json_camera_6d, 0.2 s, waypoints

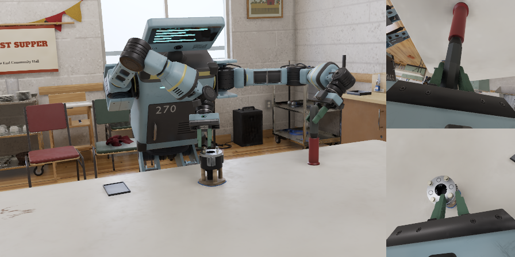R 42 61 1484, -1 89 -46, -99 5 12, 23. L 469 -36 1595, -62 78 -10, 36 17 -92, 32. Base. Camera 1247, -5 -98 -20
{"right": {"position": [0.042, 0.061, 1.484], "rotation": [-0.129, -0.455, -0.881, -0.992, 0.054, 0.117], "gripper": 0.023}, "left": {"position": [0.469, -0.036, 1.595], "rotation": [0.695, 0.608, 0.384, 0.360, 0.168, -0.918], "gripper": 0.032}, "base": [0.000, 0.000, 0.000]}

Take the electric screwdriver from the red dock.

{"right": {"position": [0.037, 0.040, 1.485], "rotation": [-0.129, -0.455, -0.881, -0.992, 0.054, 0.117], "gripper": 0.023}, "left": {"position": [0.469, -0.061, 1.591], "rotation": [0.695, 0.610, 0.381, 0.356, 0.169, -0.919], "gripper": 0.000}, "base": [0.000, 0.000, 0.000]}
